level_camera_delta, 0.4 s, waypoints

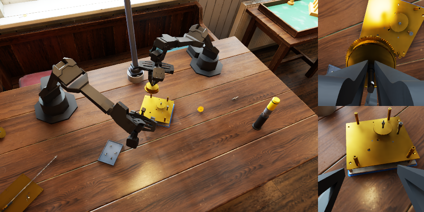R -1 884 624, 23 68 70, 95 0 -32, 60. L 29 763 728, -11 99 -12, 99 11 2, 7. Camera 1001, 6 78 62, 100 -7 0

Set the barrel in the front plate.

R500500500500500500501 L493618492514500488493
